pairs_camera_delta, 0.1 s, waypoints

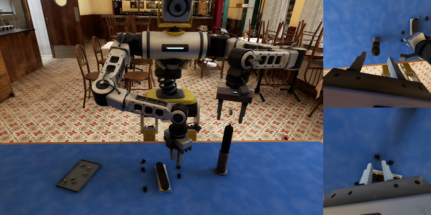R 58 209 808, -2 90 44, 59 37 -72, 26. L 240 36 714, -2 90 44, -95 -15 26, 62. Base. Camera 588, 2 -90 -44

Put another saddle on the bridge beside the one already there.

R: position x=+10 y=+8 z=+10 rotation rx=-0.3 ry=+11.5 rz=+5.4 grip=-1 | L: position x=+0 y=+0 z=+0 rotation rx=-0.2 ry=-0.3 rz=+0.1 | base forward=+0 left=+0 turn_left=+0.0
